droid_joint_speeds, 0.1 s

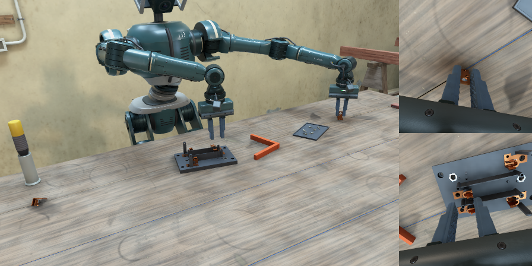R joints 97 7 -109 77 -79 74 79, 488 16 93, 0 0 -100, -19 -98 -1, 26. L joints 68 64 -73 41 -95 81 -70, 459 636 36, 0 0 -100, -73 -68 0, 15. Torso joints 331. Base. Camera 1364 -434 529, -84 37 -40, 43 90 -6

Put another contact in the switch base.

[0.06, 0.02, -0.01, 0.22, -0.09, -0.07, 0.12, 0.76, 0.11, 0.08, 0.01, 0.13, -0.04, 0.12, 0.06, 0.92, 0.001, 0.000, 0.000, 0.00]
